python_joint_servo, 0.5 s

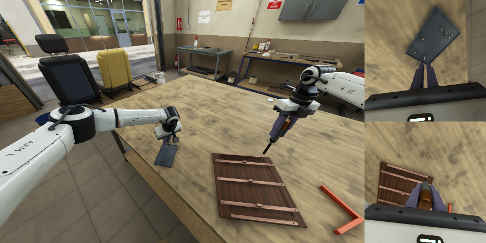R joints 96 29 -98 42 -82 90 -2, 627 -327 953, 0 0 -100, 25 -97 0, 30. L joints 81 23 -102 69 -113 75 -83, 611 205 802, 25 24 -94, -69 72 0, 10. Torso joints 359. Base. Camera 155 17 1340, 77 15 -62, 20 -98 0
right.servo_j([1.673, 0.507, -1.716, 0.735, -1.438, 1.573, -0.027])
right.gripper.move(0.030)
left.servo_j([1.418, 0.394, -1.778, 1.209, -1.976, 1.302, -1.441])
left.gripper.move(0.010)
torso.move(0.359)
base.move(0.000, 0.000, 0.000)

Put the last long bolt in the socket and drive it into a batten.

right.servo_j([1.659, 0.490, -1.715, 0.702, -1.439, 1.565, -0.043])
right.gripper.move(0.000)
left.servo_j([1.419, 0.398, -1.789, 1.232, -2.000, 1.302, -1.413])
